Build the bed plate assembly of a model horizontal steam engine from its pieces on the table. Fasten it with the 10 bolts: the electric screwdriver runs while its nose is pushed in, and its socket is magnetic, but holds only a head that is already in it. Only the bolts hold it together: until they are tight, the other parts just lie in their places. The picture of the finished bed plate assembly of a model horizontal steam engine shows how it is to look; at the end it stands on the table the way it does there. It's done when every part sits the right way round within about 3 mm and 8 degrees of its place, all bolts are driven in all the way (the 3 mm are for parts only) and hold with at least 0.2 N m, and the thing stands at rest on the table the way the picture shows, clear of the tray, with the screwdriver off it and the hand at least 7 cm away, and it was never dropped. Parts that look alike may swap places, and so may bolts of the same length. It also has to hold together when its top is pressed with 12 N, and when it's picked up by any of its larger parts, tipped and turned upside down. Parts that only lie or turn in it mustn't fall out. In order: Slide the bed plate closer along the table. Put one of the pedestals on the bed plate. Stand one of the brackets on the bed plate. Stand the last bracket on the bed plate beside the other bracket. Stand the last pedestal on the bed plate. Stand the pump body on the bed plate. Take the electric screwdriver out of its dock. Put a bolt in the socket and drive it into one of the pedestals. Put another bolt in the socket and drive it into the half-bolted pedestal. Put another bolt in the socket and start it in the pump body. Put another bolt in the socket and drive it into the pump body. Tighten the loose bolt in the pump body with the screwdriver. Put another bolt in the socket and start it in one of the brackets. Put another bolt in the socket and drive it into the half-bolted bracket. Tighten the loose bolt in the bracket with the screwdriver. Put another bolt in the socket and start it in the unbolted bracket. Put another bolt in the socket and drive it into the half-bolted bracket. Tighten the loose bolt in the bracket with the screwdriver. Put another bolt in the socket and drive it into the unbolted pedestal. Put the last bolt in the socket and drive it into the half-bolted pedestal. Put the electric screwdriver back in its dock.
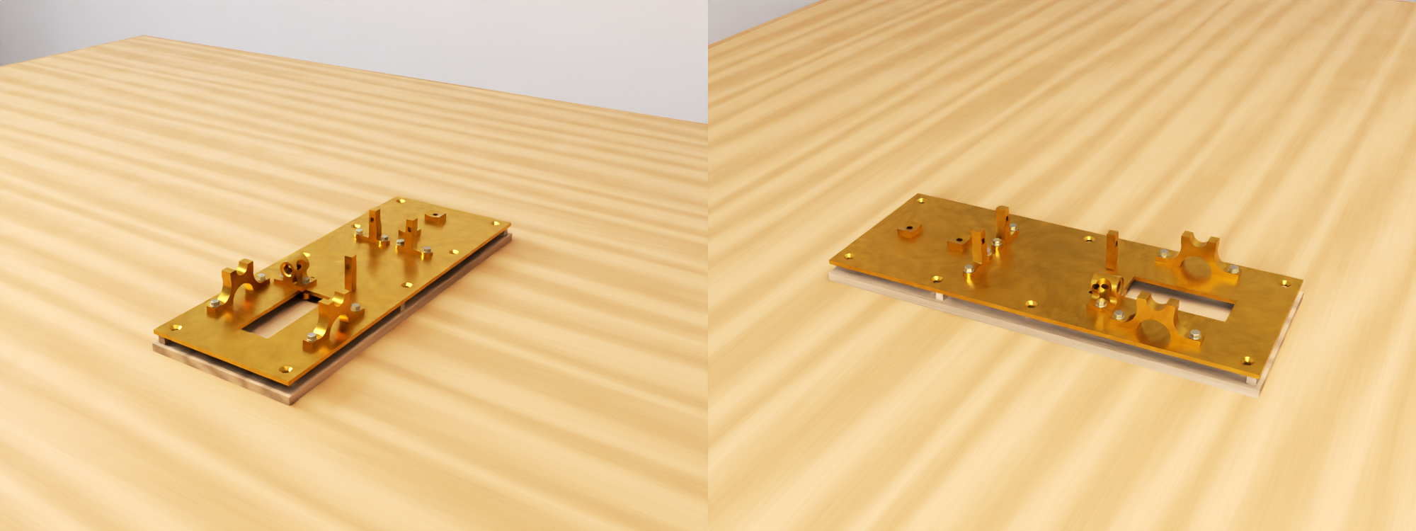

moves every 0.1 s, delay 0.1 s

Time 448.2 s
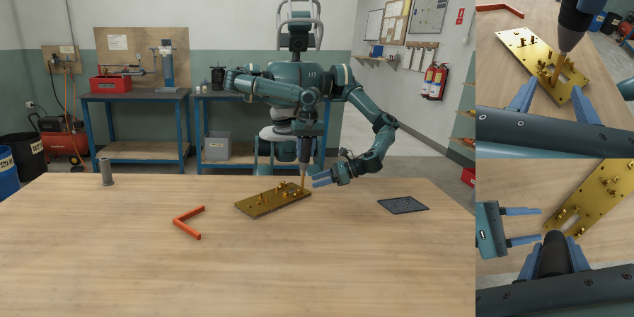C521 R562604522500600498400500495037e496541559 L570629520413545519521500598056e655589574

hold
hold
R500505501
hold
R500505500
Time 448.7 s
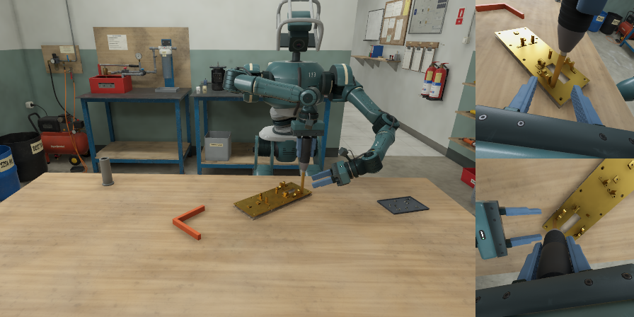C521 R562604522500600498400500495037e496541559 L570629520413545519521500598056e655589574

hold
hold
R501505500
hold
hold
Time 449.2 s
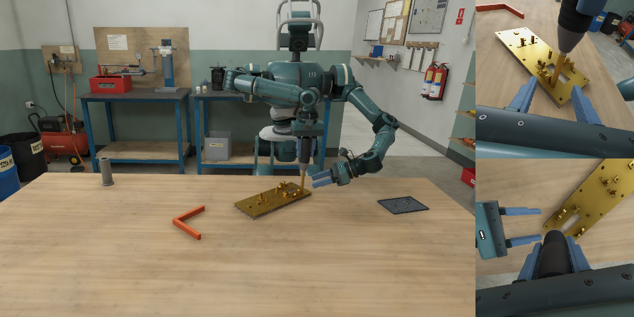C521 R562604522500600498400500495037e496541559 L570629520413545519521500598056e655589574

hold
hold
hold
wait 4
R500503500
R500501500
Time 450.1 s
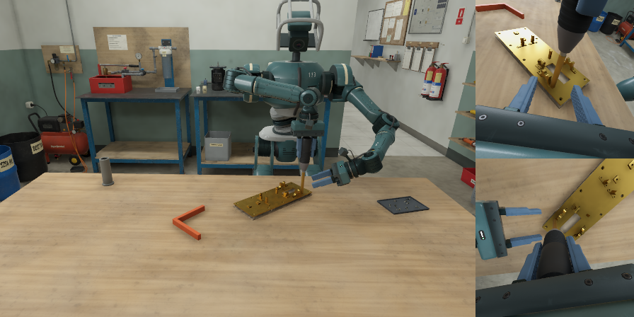C521 R562604522500600498400500495037e496541559 L570629520413545519521500598056e655589574

R500500500
R500499500
hold
hold
hold
